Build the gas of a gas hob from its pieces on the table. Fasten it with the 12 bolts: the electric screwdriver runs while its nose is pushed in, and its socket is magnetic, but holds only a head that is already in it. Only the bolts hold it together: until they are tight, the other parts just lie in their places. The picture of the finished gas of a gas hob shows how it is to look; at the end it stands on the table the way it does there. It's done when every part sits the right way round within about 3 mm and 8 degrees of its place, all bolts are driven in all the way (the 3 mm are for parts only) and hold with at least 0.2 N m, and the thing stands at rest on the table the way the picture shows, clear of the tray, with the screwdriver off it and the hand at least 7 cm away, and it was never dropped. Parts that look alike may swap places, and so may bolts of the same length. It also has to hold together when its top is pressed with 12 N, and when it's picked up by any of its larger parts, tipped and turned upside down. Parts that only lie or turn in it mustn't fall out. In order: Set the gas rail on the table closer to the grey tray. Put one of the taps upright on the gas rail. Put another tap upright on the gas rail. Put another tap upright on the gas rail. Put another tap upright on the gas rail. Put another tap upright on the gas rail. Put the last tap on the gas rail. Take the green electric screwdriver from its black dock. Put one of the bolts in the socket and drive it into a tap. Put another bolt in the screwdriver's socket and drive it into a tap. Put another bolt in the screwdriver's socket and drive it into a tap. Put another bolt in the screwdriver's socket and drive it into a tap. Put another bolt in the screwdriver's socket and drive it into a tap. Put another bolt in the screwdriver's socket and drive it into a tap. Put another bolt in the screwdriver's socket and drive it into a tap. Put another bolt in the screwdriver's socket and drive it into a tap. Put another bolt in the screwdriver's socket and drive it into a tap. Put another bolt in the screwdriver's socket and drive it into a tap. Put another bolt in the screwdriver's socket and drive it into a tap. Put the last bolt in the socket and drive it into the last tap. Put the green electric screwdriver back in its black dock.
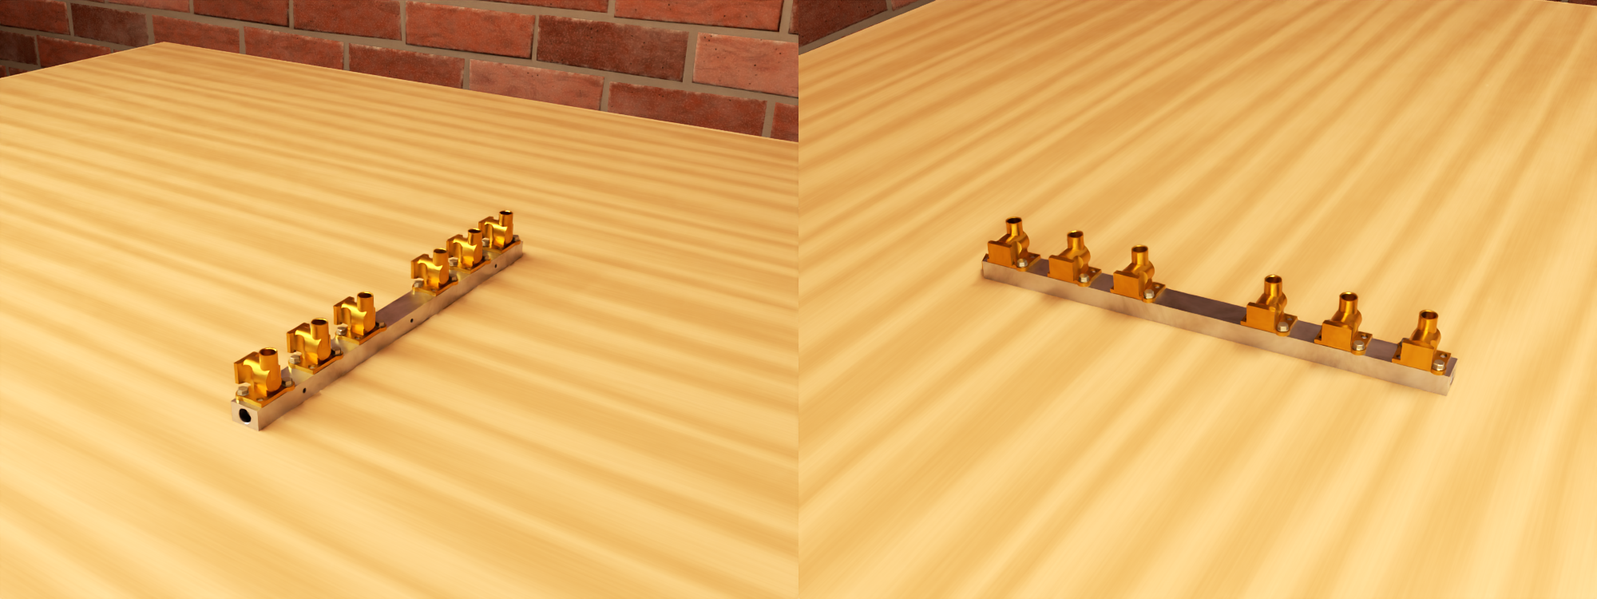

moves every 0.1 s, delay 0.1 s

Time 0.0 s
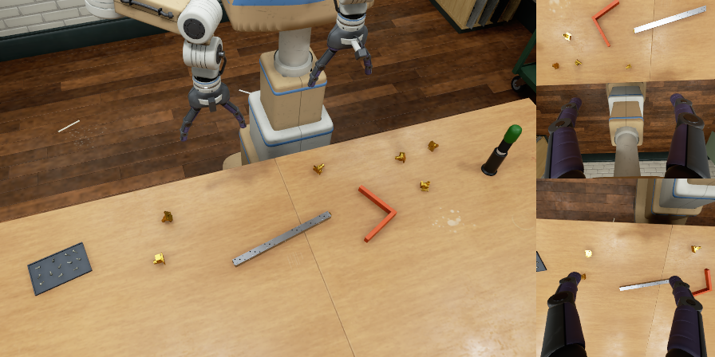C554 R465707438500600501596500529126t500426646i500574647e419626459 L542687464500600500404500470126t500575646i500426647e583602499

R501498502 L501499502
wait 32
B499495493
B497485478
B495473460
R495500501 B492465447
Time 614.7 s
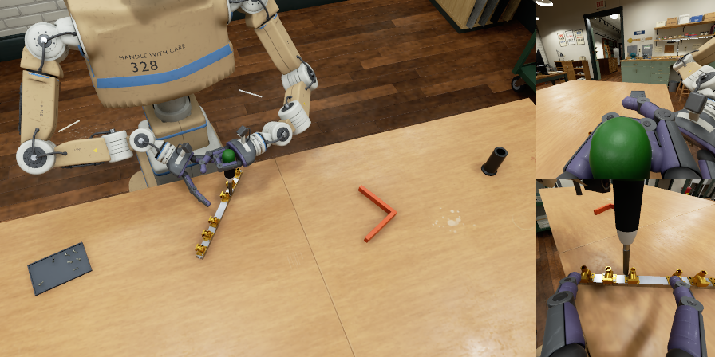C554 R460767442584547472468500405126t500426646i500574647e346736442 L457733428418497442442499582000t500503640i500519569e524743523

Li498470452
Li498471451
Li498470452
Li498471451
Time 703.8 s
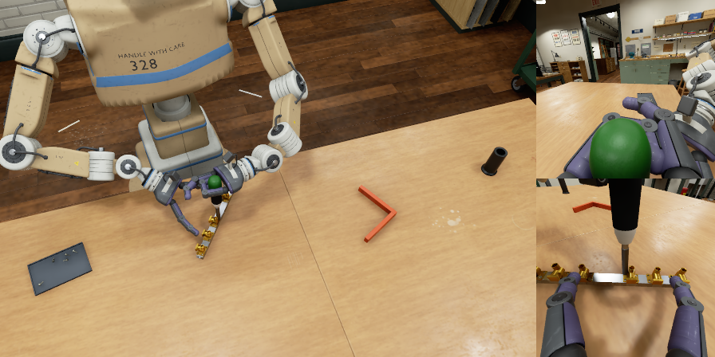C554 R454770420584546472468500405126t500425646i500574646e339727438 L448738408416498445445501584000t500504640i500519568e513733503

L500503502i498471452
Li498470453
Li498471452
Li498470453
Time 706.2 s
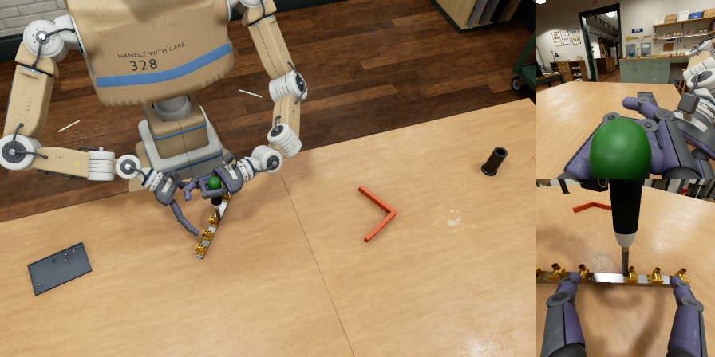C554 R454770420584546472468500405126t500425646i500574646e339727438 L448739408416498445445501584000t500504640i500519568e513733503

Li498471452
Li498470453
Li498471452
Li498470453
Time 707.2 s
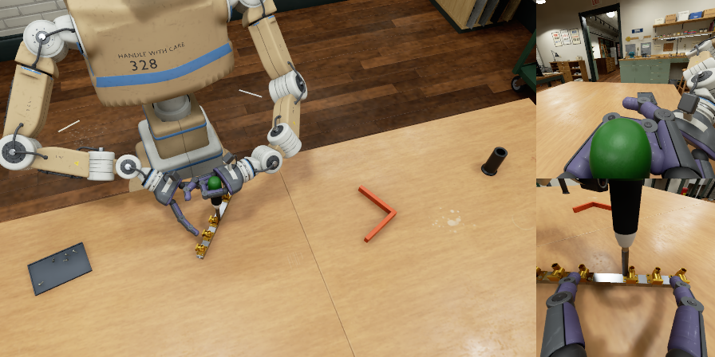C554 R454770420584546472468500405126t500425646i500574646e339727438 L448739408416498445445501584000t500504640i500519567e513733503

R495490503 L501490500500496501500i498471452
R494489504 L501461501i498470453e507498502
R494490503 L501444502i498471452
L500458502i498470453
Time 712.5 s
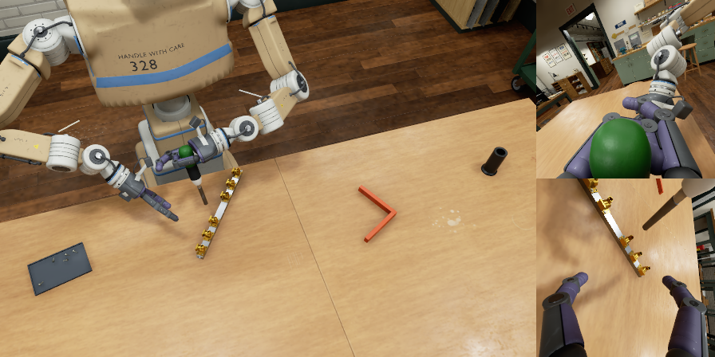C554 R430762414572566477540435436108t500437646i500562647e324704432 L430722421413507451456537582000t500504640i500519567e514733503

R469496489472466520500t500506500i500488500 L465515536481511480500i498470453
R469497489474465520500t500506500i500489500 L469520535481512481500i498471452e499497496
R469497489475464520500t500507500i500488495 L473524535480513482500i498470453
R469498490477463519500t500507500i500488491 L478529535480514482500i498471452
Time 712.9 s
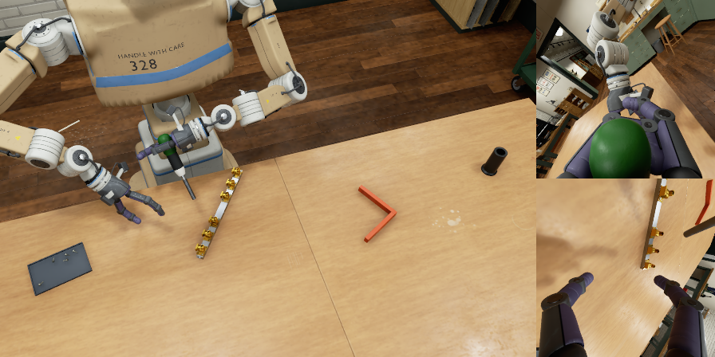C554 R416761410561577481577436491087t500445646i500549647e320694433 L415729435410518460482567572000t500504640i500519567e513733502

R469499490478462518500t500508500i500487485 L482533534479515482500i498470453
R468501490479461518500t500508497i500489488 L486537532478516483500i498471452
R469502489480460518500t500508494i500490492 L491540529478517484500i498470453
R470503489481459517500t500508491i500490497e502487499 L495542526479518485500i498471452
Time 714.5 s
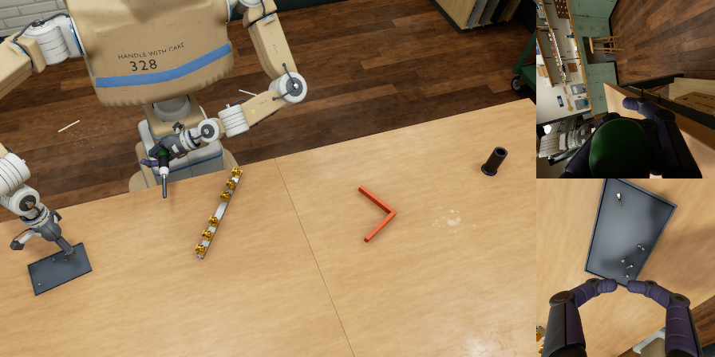C554 R362773391510599498421510560007t500483628i500507627e323680431 L406765460411543487542590506000t500504640i500519567e513734503

R481507494499471507500t500501502i500511506e511505495 Li498470453
R489503497499483505500t500500503 Li498471452e500499499
R495501500500492503500t500500503e505503498 L500498502i498470453
R499500502500498501500 Li498471452e501504497
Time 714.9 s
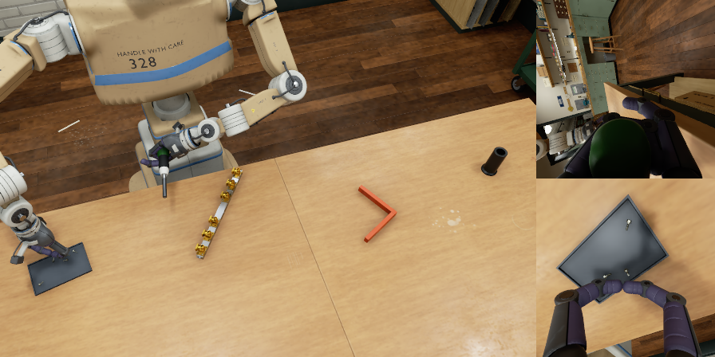C554 R354776388501600499402501522003t500488628i500507628e327681429 L406765459411543486542590506000t500504640i500519567e513732503

Rt500500501e503498499 Li498470453
Li498471452
Li498470453
Li498471452
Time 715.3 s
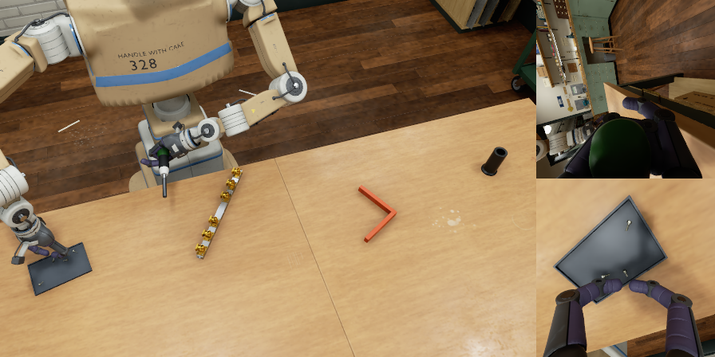C554 R353777389500600500402500520008t500487630i500512630e327681429 L406765460411543487543590506000t500504640i500519567e513733503

Li498470453
Li498471452
Li498470453
Li498471452
Li498470453
Li498471452
Li498470453
Li498471452
Li498470453
Li498471452
Li498470453
Li498471452
Li498470453
Li498471452
Li498470453
Li498471452
Li498470453
Li498471452
Li498470453
Li498471452
Li498470453
Li498471452
Li498470453
Li498471452
Li498470453
Li498471452
Li498470453
Li498471452
Li498470453
Li498471452
Li498470453
Li498471452
Li498470453
Li498471452
Li498470453
Li498471452
Li498470453
Li498471452
Li498470453
R500499501500499500500t500505500i500496500 Li498471452
R501502501500496500500i500495500 Li498470453
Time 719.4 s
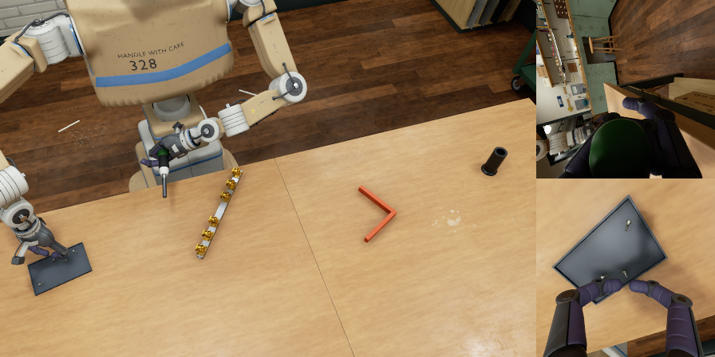C554 R353777388500600500402500520008t500488630i500512630e327681429 L406765460411543487543590506000t500504640i500519567e513733503

R501506501500493500500t500505500 Li498471452
R501507501499493500500t500504500i500495500 Li498470453
R500508502499494500500t500499500i500499500 Li498471452
R500506501t500502499i500496498 Li498470453
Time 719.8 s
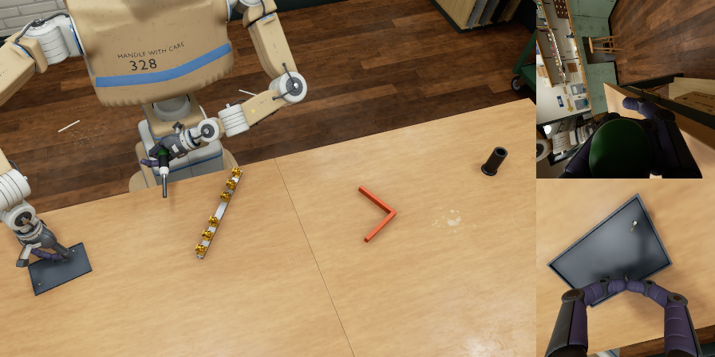C554 R354780388500600499401501512000t500493630i500507631e328682429 L406765460411543487543590506000t500504640i500519567e513733503

R500503499500499500500t500504497i500492496 Li498471452
R499500497t500506497i500492495 Li498470453
R497498496t500504498i500494497 Li498471452
R497494498t500501499i500499499 Li498470453
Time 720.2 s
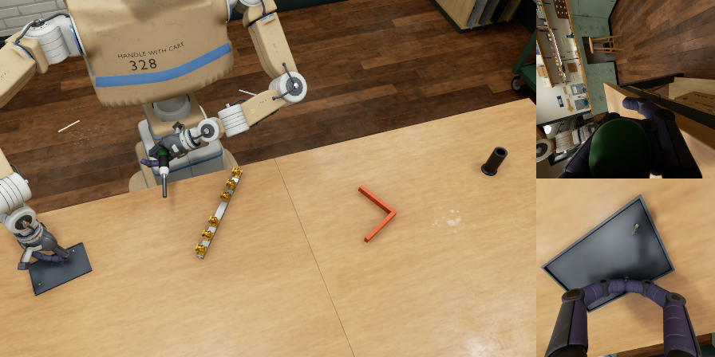C554 R353781387501600499400501510000t500494630i500505630e329684428 L406765460411543487543590506000t500504640i500519567e513733503

R498490500t500494501i500506501 Li498471452
R499487502t500494500 Li498470453
R500487502 Li498471452
R500490502t500498500i500503500 Li498470453
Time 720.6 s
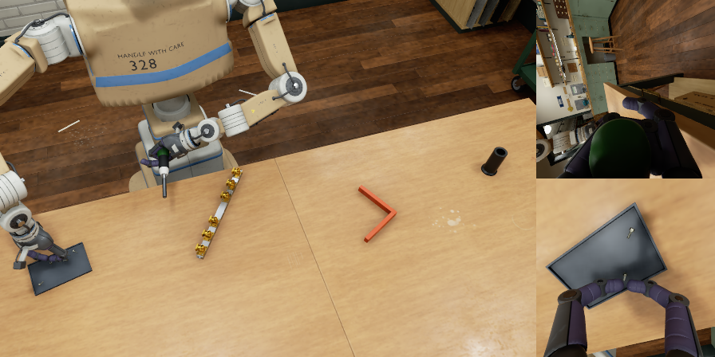C554 R352778386501600499401501510005t500489630i500510630e328682429 L406765460411543487543590506000t500504640i500519567e513733503

Li498471452
Ri500501500 Li498470453
Li498471452
Li498470453
Li498471452
Li498470453
Li498471452
Li498470453
Li498471452
Li498470453
Li498471452
Li498470453
Li498471452
Li498470453
Li498471452
Li498470453
Li498471452
Li498470453
Li498471452
Li498470453
Li498471452
Li498470453
Li498471452
Li498470453
Li498471452
Li498470453
Li498471452
Li498470453
Li498471452
Li498470453
Li498471452
Li498470453
Li498471452
Li498470453
Li498471452
Li498470453
Li498471452
Li498470453
Li498471452
Li498470453
Li498471452
R501499501500499500500 Li498470453
R501501501500494500500 Li498471452
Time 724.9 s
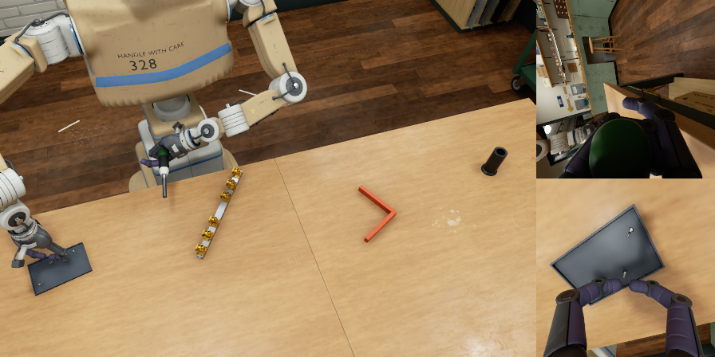C554 R352777386501600499401501510008t500487630i500512630e328681429 L406765460411543487543590506000t500504640i500519567e513733503

R500504501500489500500 Li498470453
R500506501500485500500 Li498471452
R500507501500484500500e504509498 Li498470453
R500507501499488500500 Li498471452
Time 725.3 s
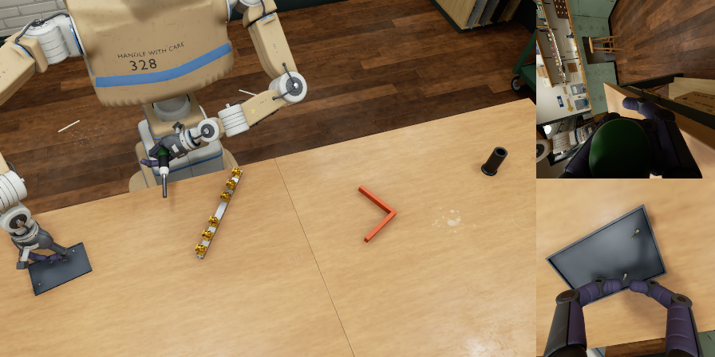C554 R352779386501600500400501496008t500487630i500512630e329682428 L406765460411543487543590506000t500504640i500519567e513733503

R500506501 Li498470453
R501503501500499500500 Li498471452
R500502502 Li498470453
Li498471453
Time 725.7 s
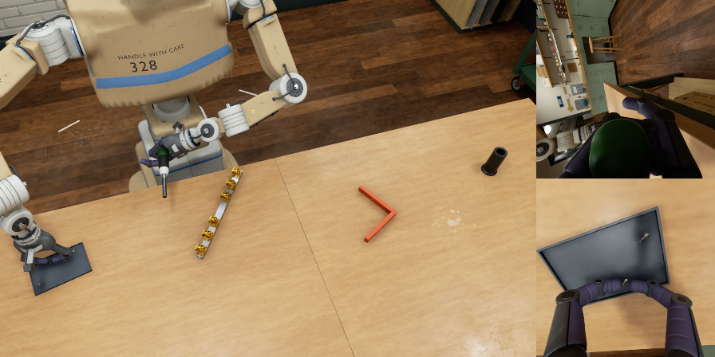C554 R352782386501600500401501486008t500487630i500512630e329684428 L406765460411543487543590506000t500504640i500519567e513734503

Li498470453
Li498471453
Li498470453
Rt500499500 Li498471453
Li498470453
Ri500501501 Li498471453
R501500501 Li498470453
Rt500502499i500497499 Li498471453
Rt500504498i500494497 Li498470453
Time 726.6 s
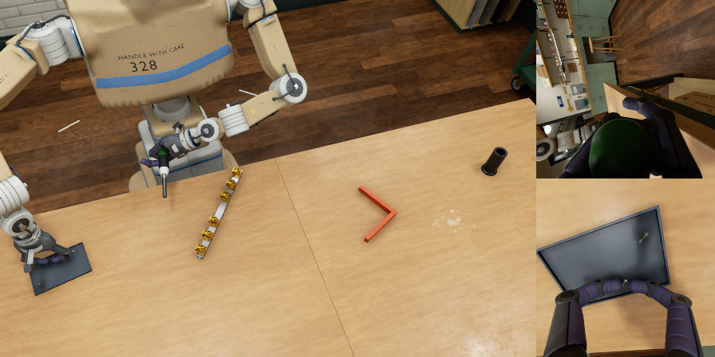C554 R352782386501600500401501486008t500487629i500512630e329685428 L406765460411543487543590506000t500504640i500519567e513734503

Rt500505498i500492496 Li498471453
Li498470453
R500499502t500503500i500496499 Li498471453
R500500502t500501501i500500501 Li498470453
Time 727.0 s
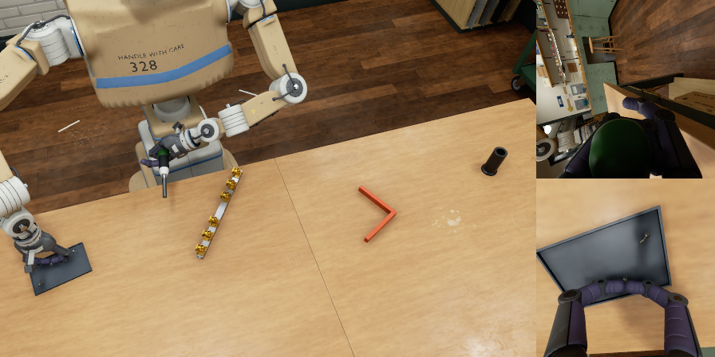C554 R352783386501600500401501486000t500491628i500506627e329685428 L406765460411543487543590506000t500504640i500519567e513734503

Li498471453
Li498470453
Rt500498502i500503502 Li498471453
Rt500499502i500501501 Li498470453
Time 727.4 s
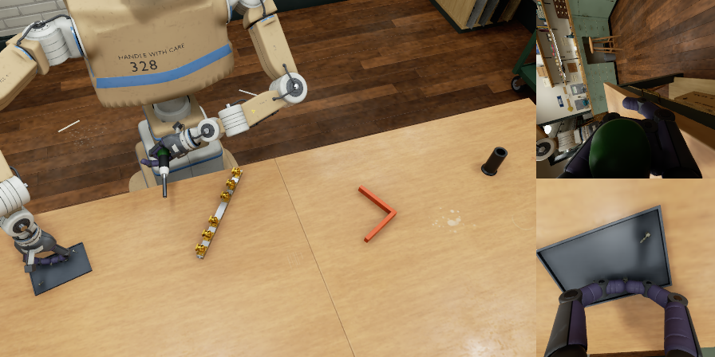C554 R352783386501600500401501486000t500492628i500507628e329685428 L406765460411543487543590506000t500504640i500519567e513734503

Rt500500501i500498500 Li498471453
Rt500501500 Li498470453
Li498471453
Rt500502500i500497499 Li498470453
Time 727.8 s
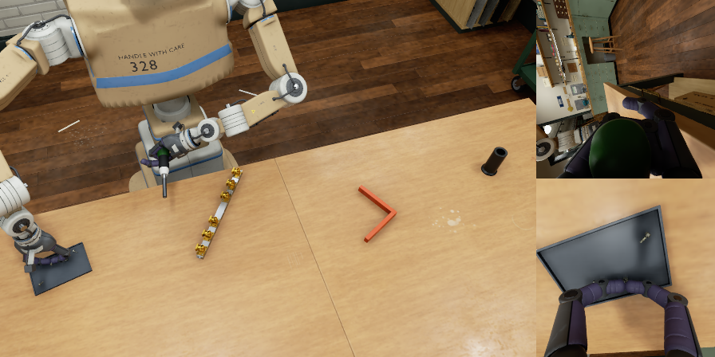C554 R352783386501600500401501486000t500492628i500506628e329685428 L406765460411543487543590506000t500504640i500519567e513734503

Li498471453
Rt500503499i500496498 Li498470453
Ri500495498 Li498471453
Li498470453
Re499514500 Li498471453
Li498470453
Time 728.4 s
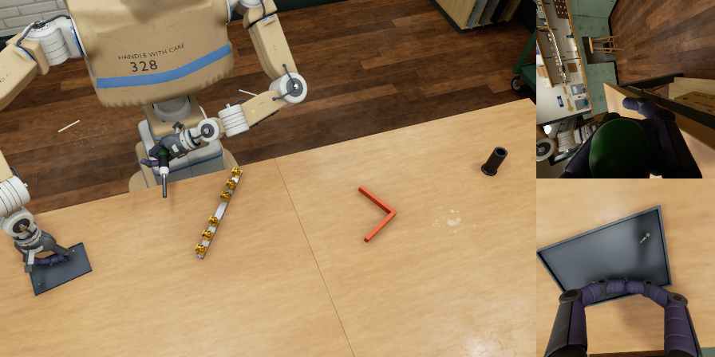C554 R352783386501600500401501486000t500492628i500506628e329685428 L406765460411543487543590506000t500504640i500519567e513734503

Rt500503499 Li498471453
R500499502t500506497i500491495 Li498470453
R500495502i500490495 Li498471453
R500491502t500507497i500489494 Li498470453
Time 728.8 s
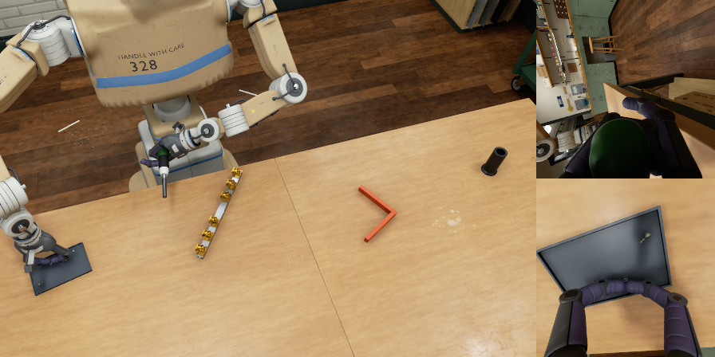C554 R352783386501600500401501486000t500492628i500506629e328688428 L406765460411543487543590506000t500504640i500519567e513734503

R501489502t500507496i500488493 Li498471453
R507487504500507500500 Li498470453
R514485506500516500500 Li498471453
R524485508500527500500 Li498470453
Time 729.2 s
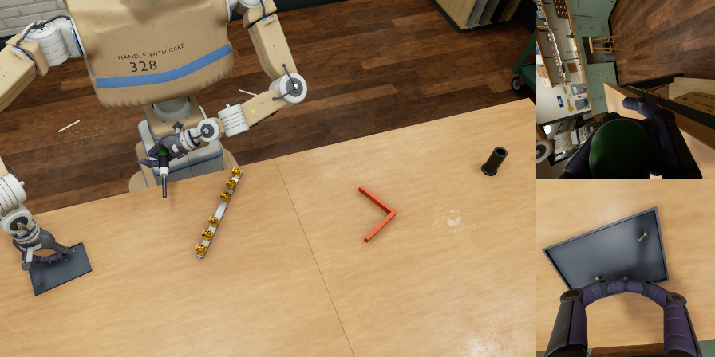C554 R353779386501600500401501489000t500493629i500506629e327686429 L406765460411543487543590506000t500504640i500519567e513734503

R533486510500537501500e518495494 Li498471453
R539488512500545501500t500507496e524491492 Li498470453
R542489513500548500500e527489493 Li498471453
R543489514500549500500i500489493 Li498470453e499498499
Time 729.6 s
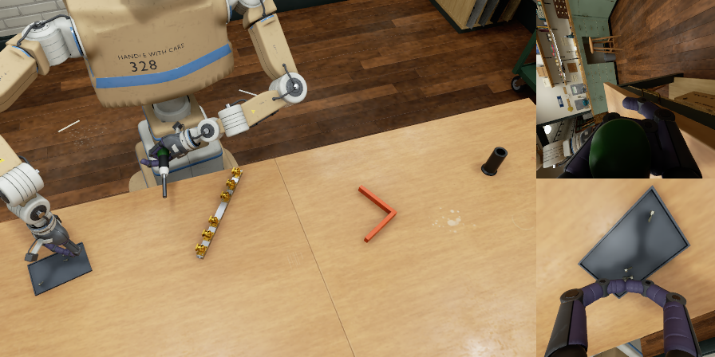C554 R365774390500600499407500536000t500493629i500506630e333684427 L406765460411543487543590506000t500504640i500519567e513734503

R542489514500549500500t500504498i500493496e530491494 Li498471453
R540490513501549500500t500502500i500496498e532488495 Li498470453
R542485511500549499500t500502499e533486497 Li498471453
R542488512500549500500e534492498 Li498470453
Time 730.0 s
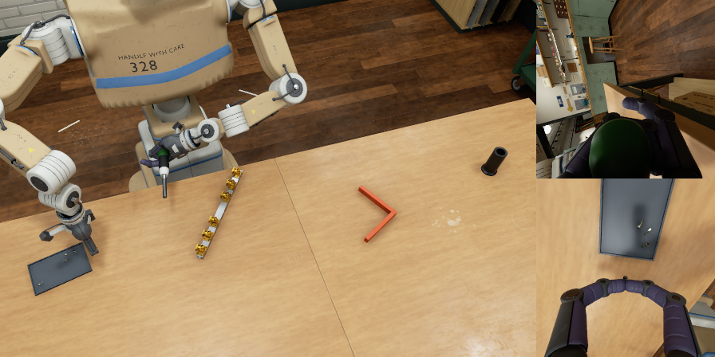C554 R382770394499600499452500588000t500493629i500506630e344679424 L406766460411543487543590506000t500504640i500519567e513734503

R540490513500548500500i500495497e535494499 Li498471453e500499499
R540490512501548500500t500503498i500494496e536496501 Li498470453
R541487511500548499500t500504498i500493496e537493503 Li498471453
R541490512500550500500i500492495e539496505 Li498470453
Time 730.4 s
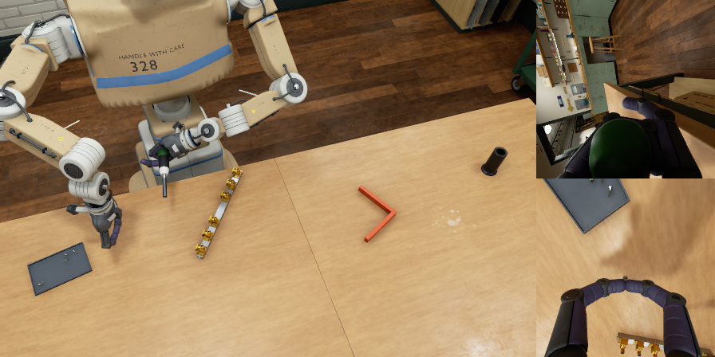C554 R399766399499600500518500598000t500493629i500506630e357676424 L406765460411543486542590506000t500504640i500519567e513734503

R542487512500549500500t500505497e539495507 Li498471453
R542490513500549500500i500491494e540497509 Li498470453
R541489512500548499500t500506496i500490493e540495511 Li498471453
R535490513500543500500i500489493 Li498470453e500497500
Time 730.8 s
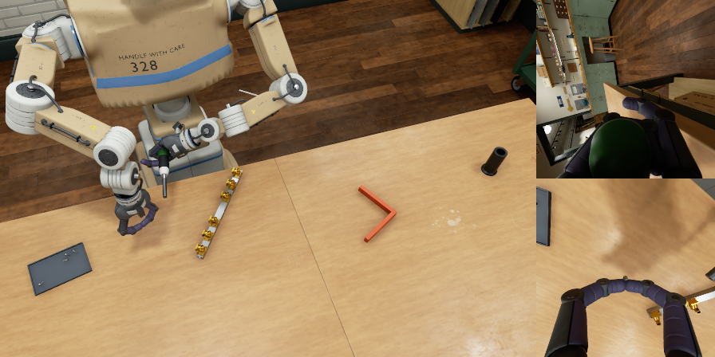C554 R417762403499600501577500564000t500493629i500506630e373674426 L406765460411543487543590506000t500504640i500519567e513734503

R529491514500536500500t500507496i500489492e528499511 Li498471453
R518496513500524500500i500488492 Li498470453
R509494508499512499500t500508495i500487491e508494505 Li498471453
R502498506t500506496i500489492 L500498498i498470453
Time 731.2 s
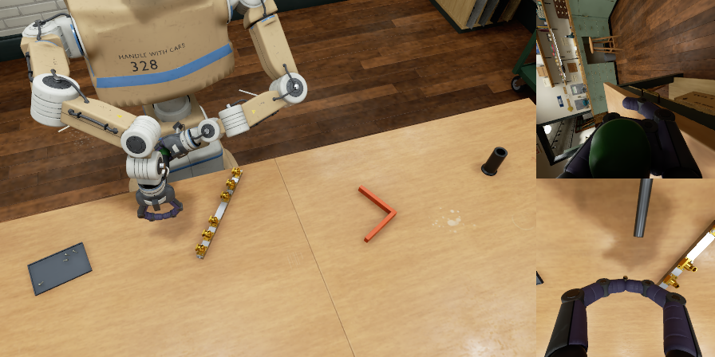C554 R429759408499600501598501518000t500493629i500506630e383673430 L406765460411543487542590506000t500504640i500519567e513734503

R499499504500501500500t500504498i500492495 L500498494i498471453
Rt500502499i500495497 L502498487i498470453
L503499481i498471453
L504498481i498470453
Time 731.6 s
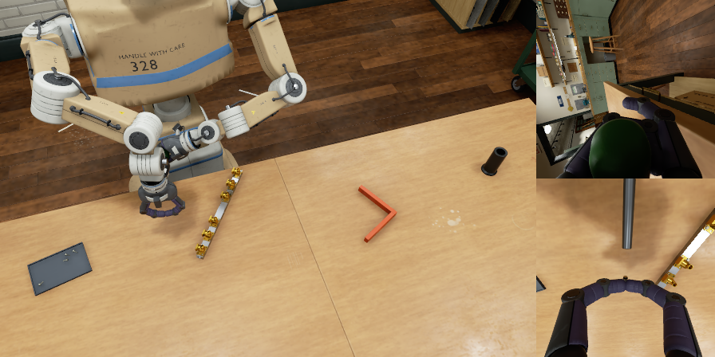C554 R430759409499600501599500514000t500493629i500506630e384672431 L406765457411543487542590506000t500504640i500519567e512733501

L502498486i498471453
L501498492i498470453
L501499497i498471453
Li498470453
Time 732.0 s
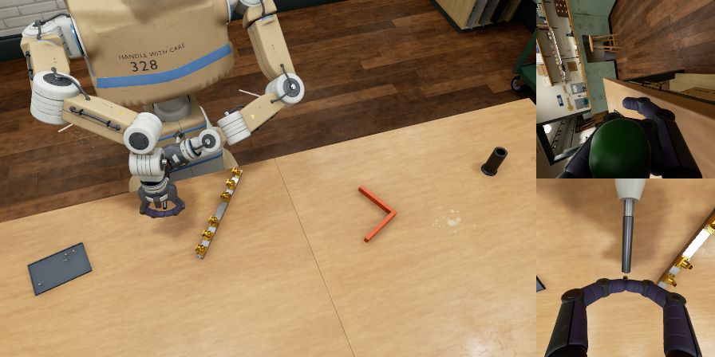C554 R430759409499600501599500514000t500493629i500506630e384672431 L407765450411543487542590506000t500504640i500519567e510731498

Li498471453
Li498470453
Li498471453
Li498470453
Li498471453
R500499501500501500500 Li498470453
Li498471453
Li498470453
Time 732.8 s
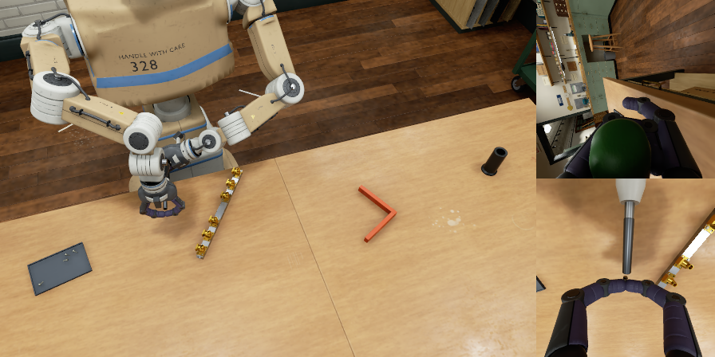C554 R430759409499600501599500514000t500493629i500506630e384672431 L407765450411543487543590506000t500504640i500519567e510731498

R499498502 Li498471453
Li498470453
Li498471453
Li498470453
Li498471453
Ri500495496 Li498470453
Li498471453
Li498470453
Li498471453
Li498470453
Li498471453
Li498470453
Li498471453
Li498470453
Li498471453
Li498470453
Li498471453
Li498470453
L500499500i498471453
L499500499i498470453
L499500498i498471453
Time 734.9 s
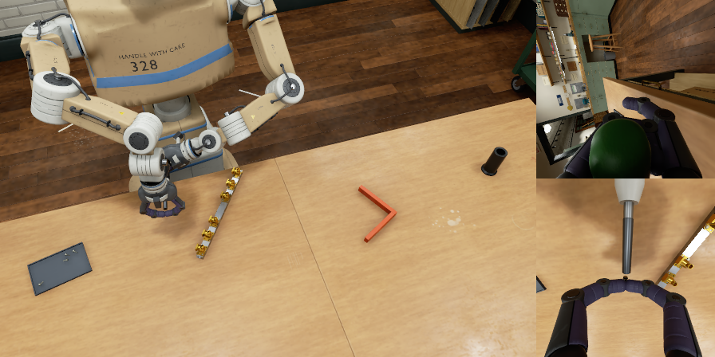C554 R430759409499600501599500514000t500493629i500506630e384672431 L407766450411543487543590506000t500504640i500519567e510731498

L500499497i498470453
L501498496i498471453
L501498495i498470453
L501498495i497471453
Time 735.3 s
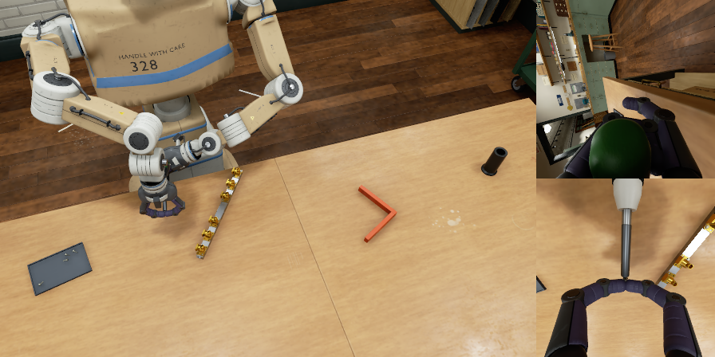C554 R430759409499600501599500514000t500493629i500506630e384672431 L407766449411543487542590506000t500504640i500519567e509730497

Ri500494496 L501498495i498470453
Ri500493495 L501498495i497471453
Rt500504498i500492494 L501498495i498470453
Ri500491494 L501498496i497471453
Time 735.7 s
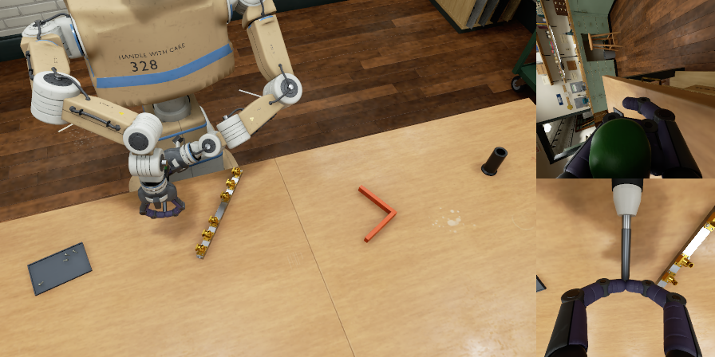C554 R430759408500600501599500513000t500493630i500506630e384672431 L407766447411543486543590506000t500504640i500519567e508730497

Ri500490493 Li498470453
Rt500505497 Li497471453
Rt500506497i500489493 L501497499i498470453
Rt500506496i500488492 L501497501i497471453
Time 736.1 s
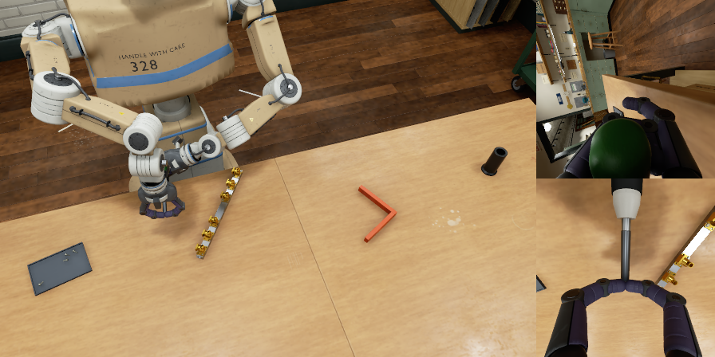C554 R430759408500600501599500514000t500493630i500506630e384672431 L407766446411543485543590506000t500504640i500519567e508730497

L501497503i498470453
Ri500492496 L501498503i497471453
Rt500504498i500494497 L500498503i498470453
Rt500505498i500493496 Li497471453
